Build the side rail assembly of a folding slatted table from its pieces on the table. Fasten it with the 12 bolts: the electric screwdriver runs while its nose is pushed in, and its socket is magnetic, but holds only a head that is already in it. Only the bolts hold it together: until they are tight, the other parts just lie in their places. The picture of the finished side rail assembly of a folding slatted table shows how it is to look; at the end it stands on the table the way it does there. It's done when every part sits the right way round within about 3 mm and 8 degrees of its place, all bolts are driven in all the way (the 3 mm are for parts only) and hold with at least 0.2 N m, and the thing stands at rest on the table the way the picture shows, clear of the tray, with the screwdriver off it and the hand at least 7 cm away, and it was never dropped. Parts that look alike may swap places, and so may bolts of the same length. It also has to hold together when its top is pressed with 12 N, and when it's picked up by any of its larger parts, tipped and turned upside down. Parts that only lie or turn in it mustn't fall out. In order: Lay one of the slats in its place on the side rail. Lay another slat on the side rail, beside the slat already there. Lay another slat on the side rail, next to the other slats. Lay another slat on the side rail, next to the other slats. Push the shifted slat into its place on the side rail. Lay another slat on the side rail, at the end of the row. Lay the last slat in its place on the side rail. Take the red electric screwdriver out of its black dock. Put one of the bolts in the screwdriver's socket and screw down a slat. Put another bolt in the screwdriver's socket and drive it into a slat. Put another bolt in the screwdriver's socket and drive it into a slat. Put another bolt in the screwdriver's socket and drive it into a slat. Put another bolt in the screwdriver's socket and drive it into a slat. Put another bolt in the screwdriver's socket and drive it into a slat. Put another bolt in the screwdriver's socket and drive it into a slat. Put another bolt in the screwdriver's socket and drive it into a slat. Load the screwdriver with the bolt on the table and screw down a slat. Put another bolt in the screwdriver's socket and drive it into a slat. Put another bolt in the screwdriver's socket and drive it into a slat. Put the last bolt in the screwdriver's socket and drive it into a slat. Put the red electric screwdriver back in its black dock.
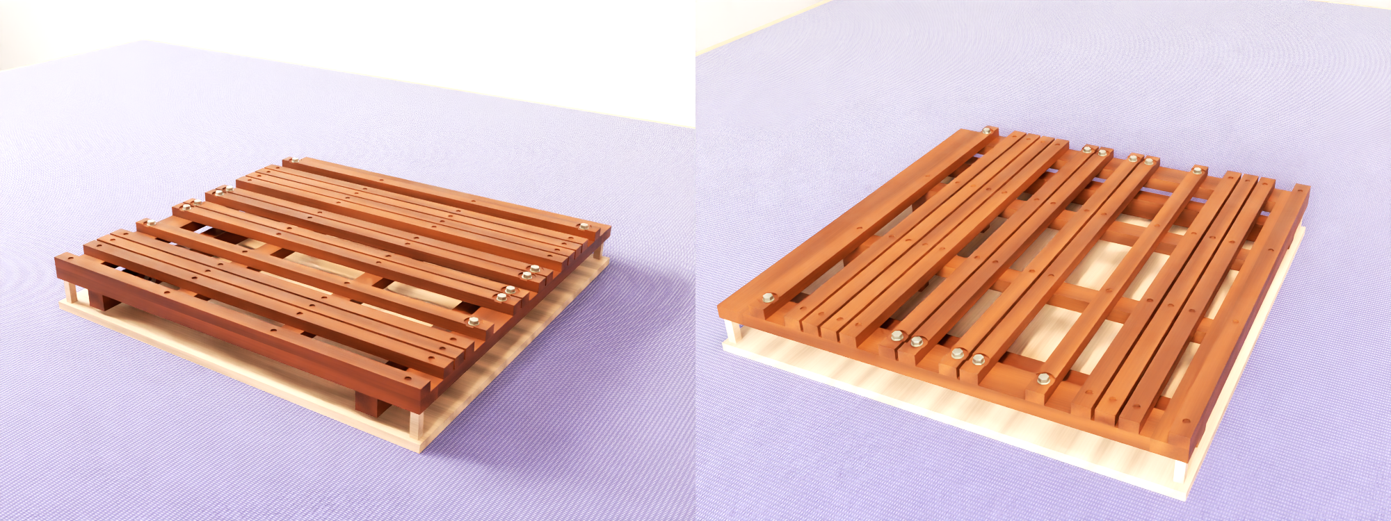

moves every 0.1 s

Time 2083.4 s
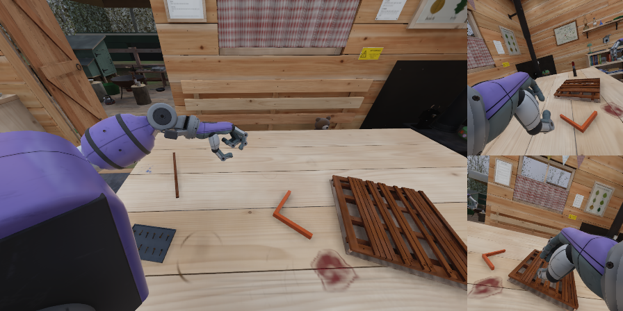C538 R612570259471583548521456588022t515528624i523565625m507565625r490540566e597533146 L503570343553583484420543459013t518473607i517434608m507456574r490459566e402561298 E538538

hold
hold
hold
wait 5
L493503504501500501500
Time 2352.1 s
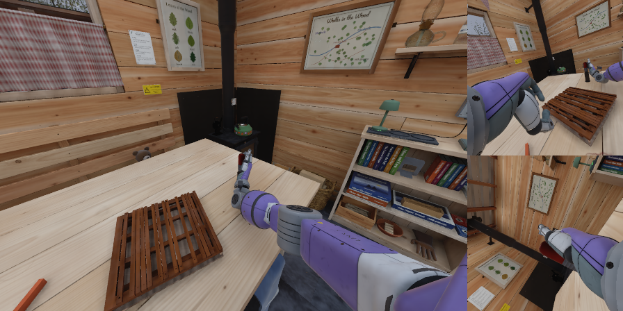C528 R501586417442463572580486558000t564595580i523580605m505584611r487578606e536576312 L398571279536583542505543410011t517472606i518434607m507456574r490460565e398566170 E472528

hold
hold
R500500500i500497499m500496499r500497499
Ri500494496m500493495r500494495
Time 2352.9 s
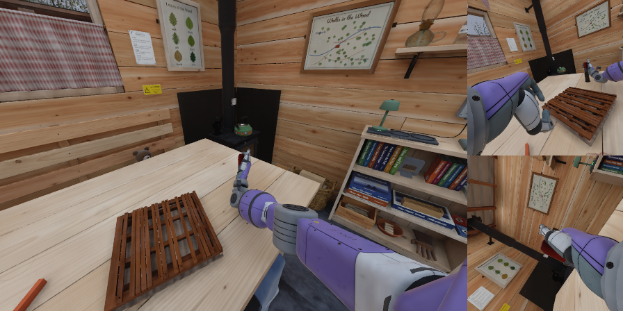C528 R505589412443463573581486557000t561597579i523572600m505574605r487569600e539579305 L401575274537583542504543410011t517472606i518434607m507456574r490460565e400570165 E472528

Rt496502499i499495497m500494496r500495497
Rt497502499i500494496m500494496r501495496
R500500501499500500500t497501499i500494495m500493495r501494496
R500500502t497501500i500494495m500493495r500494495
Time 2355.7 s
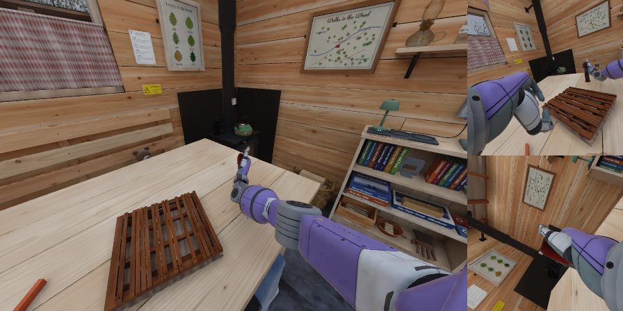C528 R505589416442469575581491558000t565596579i522555588m505550584r488548578e541577306 L401575274537583541504543410011t517472606i518434607m507456574r490460565e400570164 E472528

Rm500498494r500499496
hold
Rr500499496
Ri500497495
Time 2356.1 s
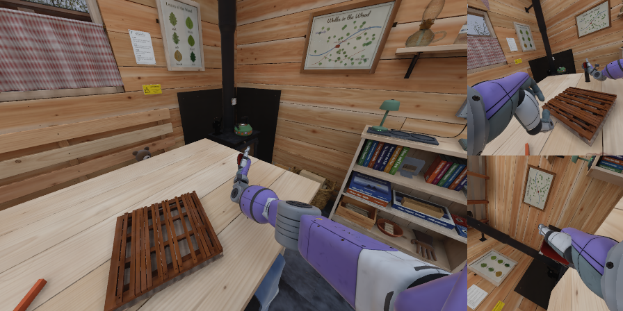C528 R506589415442469575581491558000t565596579i522554588m505549583r488548578e540577306 L401575274537583541504543410011t517472606i518434607m507456574r490460565e400570164 E472528

Rr500499496
hold
Ri500497495r500499496
hold
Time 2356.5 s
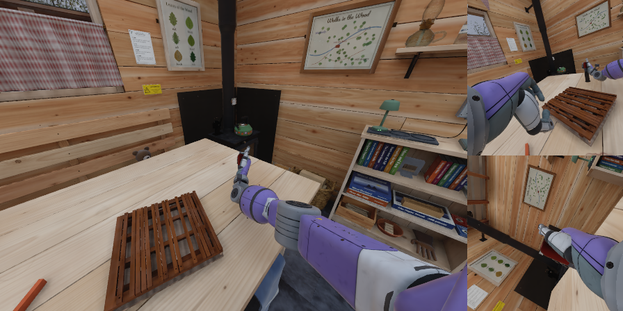C528 R505589415442469575581491558000t565596579i522554588m505549583r488547578e540577306 L401575274537583541504543410011t517472606i518434607m507456574r490460565e400570164 E472528

hold
hold
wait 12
R500498500
R500493500
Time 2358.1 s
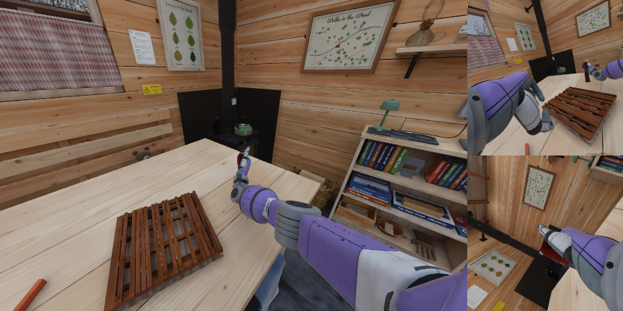C528 R505588415442469575581491558000t565595579i522553588m505549583r488547577e541577306 L401575274537583541504543410011t517472606i518434607m507456574r490460565e400570164 E472528

R501486499r500499496
R502480499i500497495m500499494r500499496e526495504
R502472500m500499494r500499496
R501465501m500499494r500499496
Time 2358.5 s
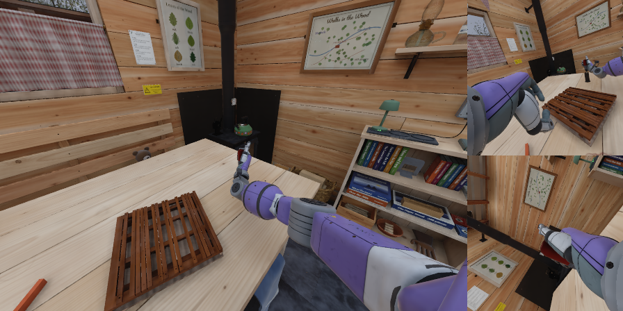C528 R501577421441469575580491559000t565596579i522553588m505548582r488546576e546572314 L398571279536583542505543410011t517472606i518434607m507456574r490460565e398567170 E472528

R500462500m500499494
R500460500m500499494r500499496
R500461497499500497500i500497495e523487505
R500464491498499494500m500499494r500499495
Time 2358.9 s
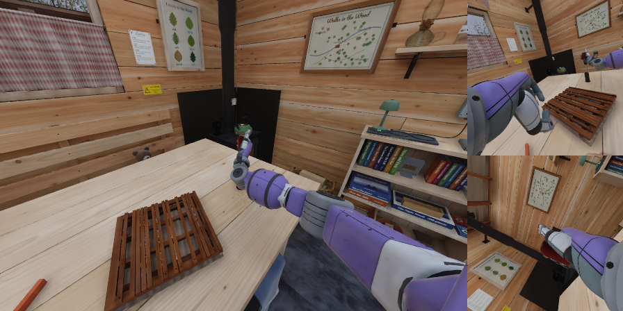C528 R506565415442470576581491558000t565596579i522552587m505547582r488544575e558572310 L401575274537583542504543410011t517472606i518434607m507456574r490460565e400570165 E472528

R500474481497497489500m500499494
R500485470498495485500i500498494
R501494462498493482500i500498494m500499494
R501497460498492481500r500499495e544485489
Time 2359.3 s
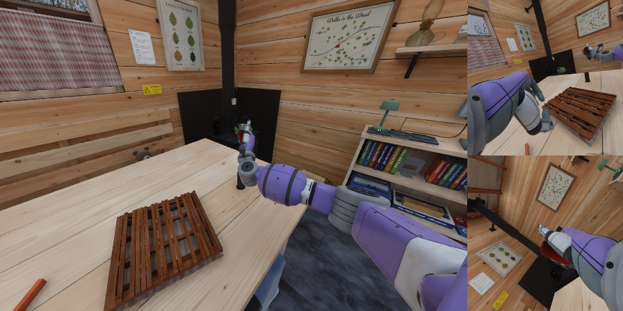C528 R505558406435483574576480562000t565595579i522551587m505546581r488544575e575568307 L401575274537583542504543410011t517472606i518434607m507456574r490460565e400570164 E472528

R501498460499491481500i500498494m500499493
R500500460500490482500
R500500462501488484500i500498494
R501499463501487485500r500500495
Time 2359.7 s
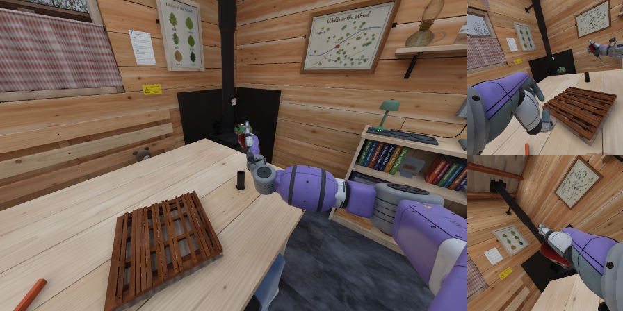C528 R505558386423504563557461572000t565596579i522550587m505545581r488543574e591561302 L401575274537583542504543410011t517472606i518434607m507456574r490460565e400570165 E472528

R501499462502486486500i500498494
R501500462502485487500
R501500462503484488500
R501499461503484489500i500498494r500500495
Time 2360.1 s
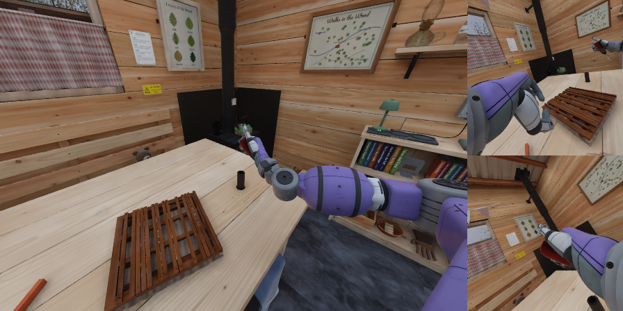C528 R501555376413517546533450580000t565595579i522550587m505545581r488542574e600549302 L398571279536583542505543410011t517472606i518434607m507456574r490460565e398567170 E472528

R501499461504483490500
R501500462504483492500
R501501462504482494500
R501500462504482495500
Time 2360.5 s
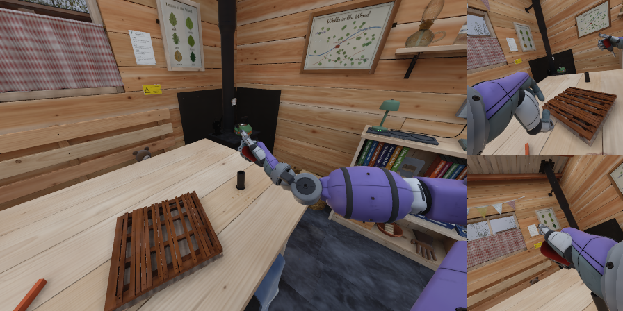C528 R505558352407525527508443582000t565595579i522550587m505545581r488542574e611545287 L401575274537583542504543410011t517472606i518434607m507456574r490460565e400570165 E472528

R501500463505482497500i500498494
R501501463505482498500
R501502463505481499500r500500495
R500501463505481501500
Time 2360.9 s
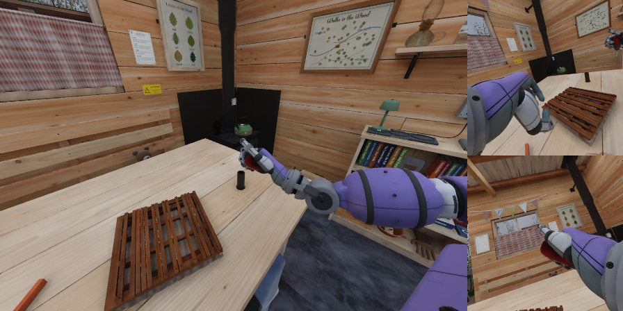C528 R505558336404526505487437576000t566595579i522550587m505545581r488542574e615539282 L401575274537583542504543410011t517472606i518434607m507456574r490460565e400570165 E472528

R500502463505482503500
R500502462505482504500
R500503462505482505500m500500493
R500503463505482507500
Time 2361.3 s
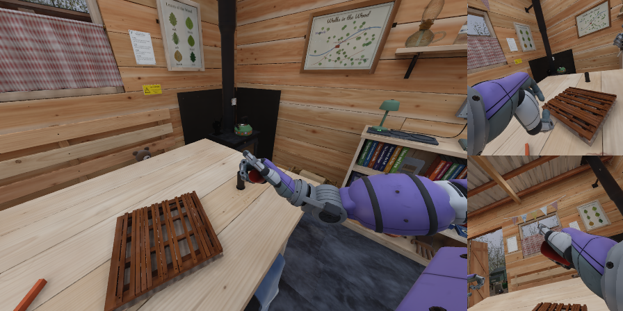C528 R505559319404521483473430566000t566595579i522550587m505544581r488542574e616538281 L401575274537583542504543410011t517472606i518434607m507456574r490460565e400570165 E472528

R499503462506483509500
R499503462506484510500
R499503463505485511500r500500495
R498503462504486513500
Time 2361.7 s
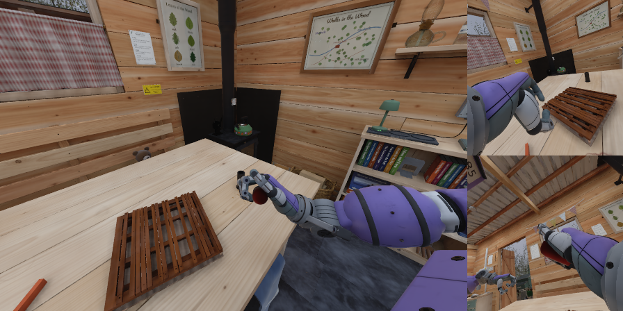C528 R505559303407509464471421554000t566595579i522549587m505544581r488542574e615543283 L401575274537583542504543410011t517472606i518434607m507456574r490460565e400570165 E472528

R498504461504486514500m500500493
R498505461504488515500i500498494e488523511
R497506460504489515500
R496505458505490516500
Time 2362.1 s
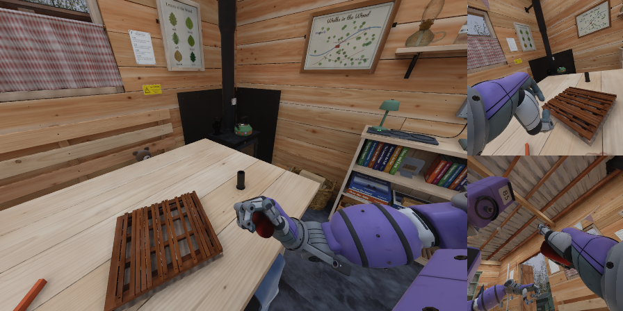C528 R504560285414492449482412545000t566595579i522549587m505544580r488542574e610553287 L401575274537583541504543410011t517472606i518434607m507456574r490460565e400570165 E472528

R492509457507491514500m500500493
R486514456510491510500
R479519457514492503500
R473524460517494497500
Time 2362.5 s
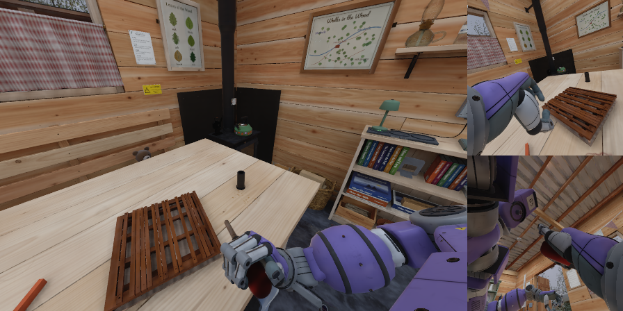C528 R499564267423487438491405531000t566595579i522549587m505544580r488542574e602566290 L401575274537583541504543410011t517472606i518434607m507456574r490460565e400570165 E472528

R469527464520494491500
R467528468521494488500e477510514
R465528470521494487500r500500495
R463528470521493486500
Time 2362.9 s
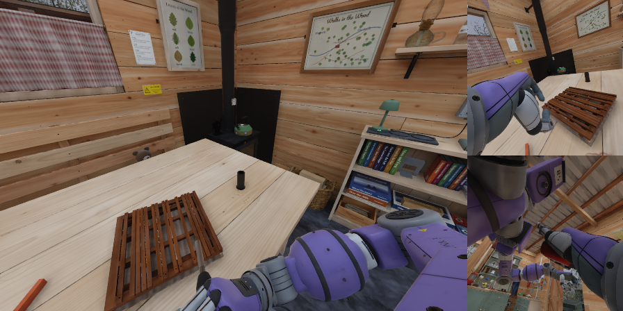C528 R482573258429515431476403503000t566595579i522549586m505544580r488542574e589569302 L398571279536583542505543410011t517472606i518434607m507456574r490460565e398566170 E472528

R463528471521492486500
R462529471521491486500
R463530472520491486500i500498494
R462530470519490486500
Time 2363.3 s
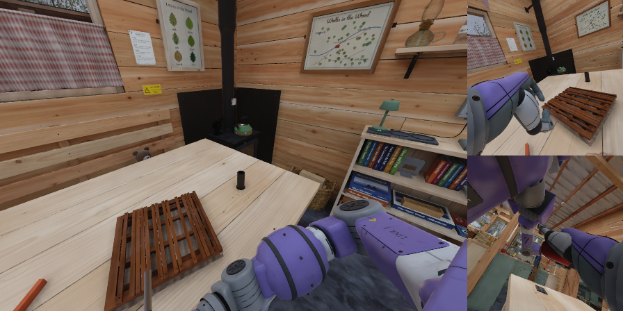C528 R467587245444547432461412472000t566595579i522549586m505544580r488541573e569571312 L398571279536583542505543410011t517472606i518434607m507456574r490460565e398567170 E472528

R464528471518489486500
R463528470518488486500
R466527472516488486500
R469525473515489487500
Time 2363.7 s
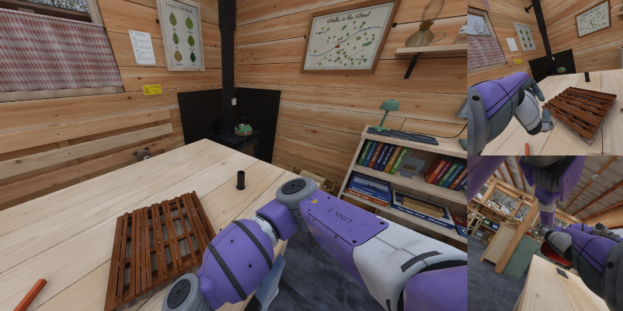C528 R456603227466570437453430447000t566595579i522549586m505544580r488541573e539565312 L401575274537583541504543410011t517472606i518434607m507456574r490460565e400570165 E472528

R475519479512491490500
R482513485508493493500
R491507493504497496500
R496502498
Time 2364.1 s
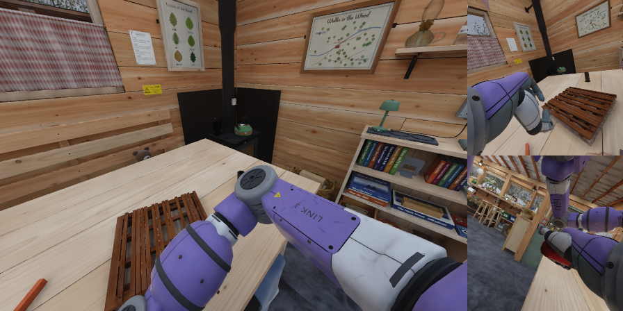C528 R449609221481580443452442435000t566595579i522549586m505544580r488541573e519557309 L401575274537583541504543410011t517472606i518434607m507456574r490460565e400570165 E472528

R499500501502500500500
hold
R500499500
R500499500501500501500
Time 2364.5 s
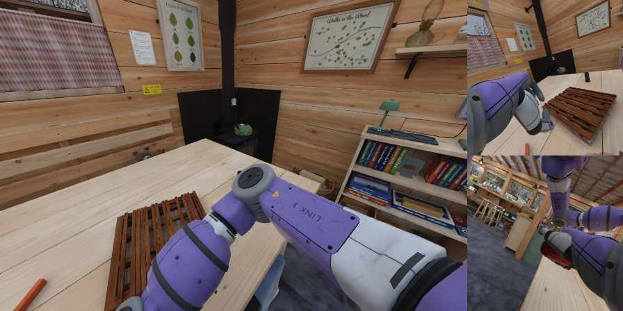C528 R449610221481581444451443434000t566595579i522549586m505544580r488541573e518556309 L401575274537583542504543410011t517472606i518434607m507456574r490460565e400570165 E472528

hold
hold
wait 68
E506503
E527514
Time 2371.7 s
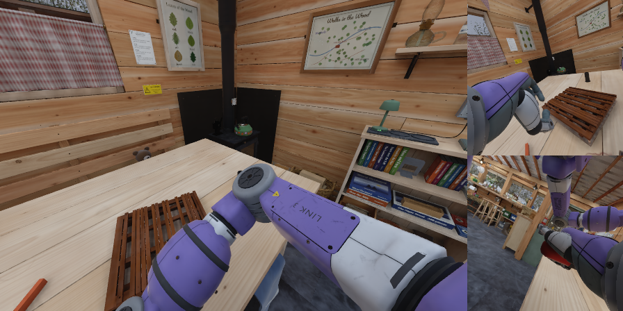C528 R449610221480581444452443434000t566595579i522549586m505544580r488541573e518556309 L401575274537583542504543410011t517472606i518434607m507456574r490460565e400570165 E472528

E559530
E594548
E621562
E636569
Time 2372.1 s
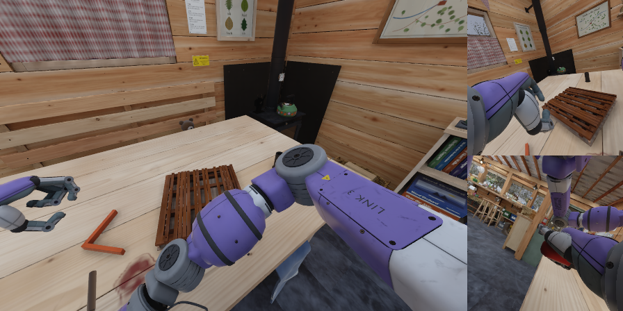C536 R447608239467581451437443448000t566595579i522549586m505544580r488541573e536554307 L414573302546583531481543412011t517472606i518434607m507456574r490460565e386569196 E491538

E633568
E616559
E584543
hold
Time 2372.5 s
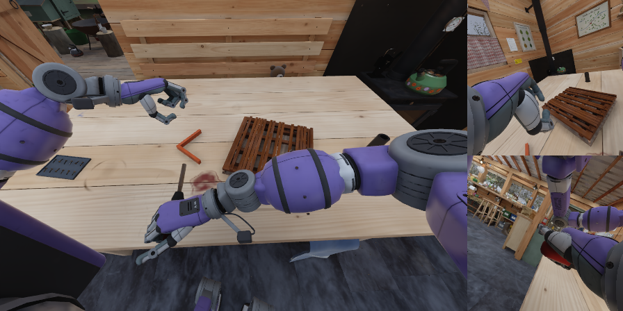C551 R458600266446581475419443488000t566595579i522549586m505544580r488541573e570546278 L462565337555583503438543434011t517472606i518434607m507456574r490460565e384560261 E520553

hold
hold
hold
hold
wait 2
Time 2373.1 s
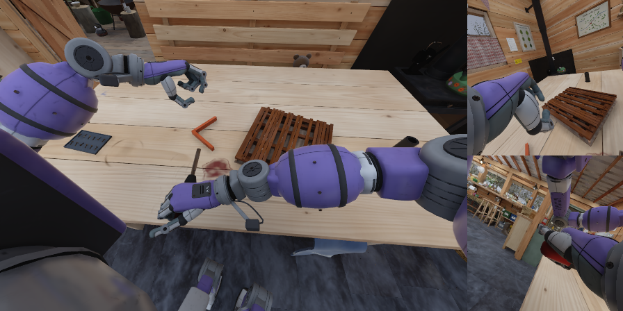C554 R463599275444581482418443498000t566595579i522549586m505544580r488541573e576545274 L476564345555583496431543442011t517472606i518434607m507456574r490460565e389560280 E525555

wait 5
B501504504
B503509511
B504516519
B505522526
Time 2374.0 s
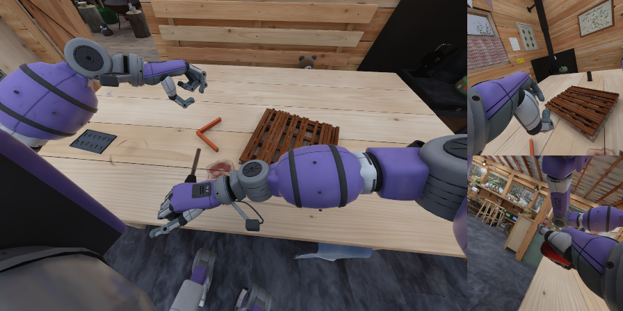C555 R461602270444581481418442496000t566595579i522549586m505544580r488541573e573548270 L473567340555583497432543441011t517472606i518434607m507456574r490460565e387562273 E525555

B506527531
B508530536
B509534540
B509536543
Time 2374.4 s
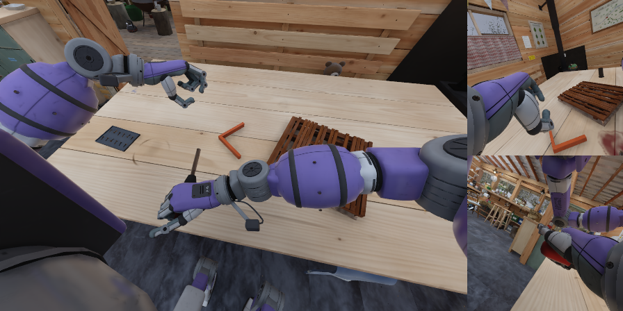C555 R457599274444581481418442496000t566595579i522549586m505544580r488541573e569545275 L468564345555583497432543441011t517472606i518434607m507456574r490460565e382560277 E525555

B508537543
B508536543
B508535541
B508533538
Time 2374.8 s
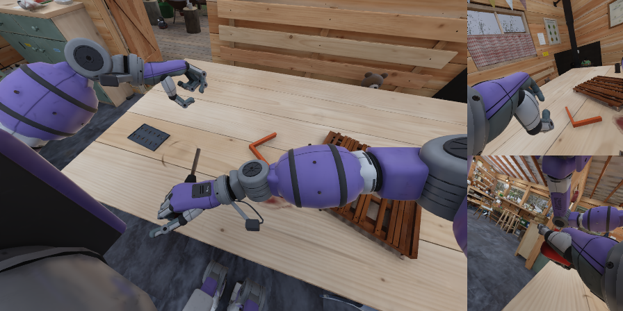C555 R462605272444581480418443496000t566595579i522549586m505544580r488541573e575551274 L473570342556583497432543440011t517472606i518434607m507456574r490460565e388566274 E525555

B507529534
B506524529
B505518522
R501499499 B504513515
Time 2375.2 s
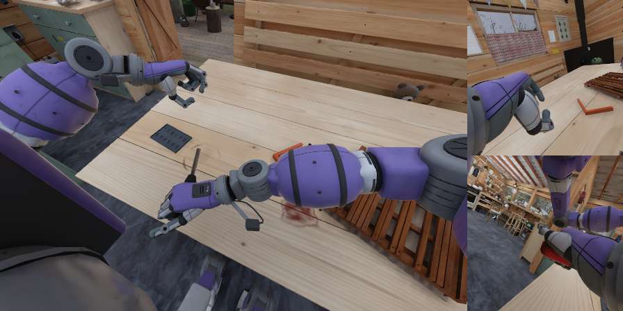C556 R463603273444581481418443497000t566595579i522549586m505544580r488541573e575549272 L475568343556583496431543442011t517472606i518434607m507456574r490460565e389563277 E525555

B502507508
hold
hold
hold
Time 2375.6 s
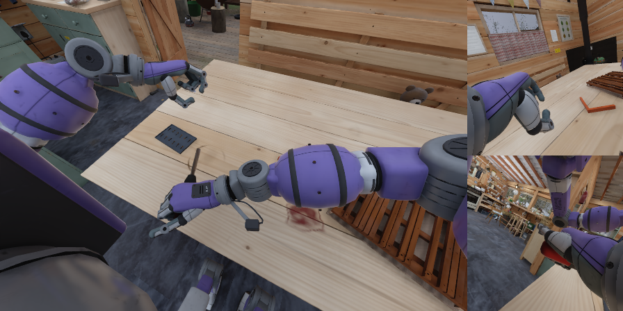C555 R463604275444581482418443498000t566595579i522549586m505544580r488541573e575550274 L476569345555583496431543442011t517472606i518434607m507456574r490460565e389564280 E525555

hold
hold
hold
hold
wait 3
